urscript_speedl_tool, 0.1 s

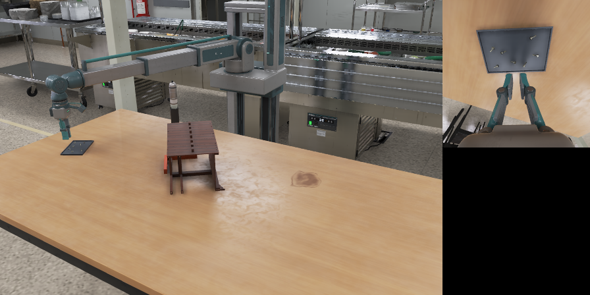R -687 702 1770, 1 100 0, -6 0 -100, 13. Base. Camera 763, -1 40 92, 100 3 0

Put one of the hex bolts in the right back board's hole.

speedl(in_tool([0.025, 0.016, 0.006, -0.02, 0.10, 0.91]), a=5)
rq_move(220)
set_base([0.000, 0.000, 0.00])
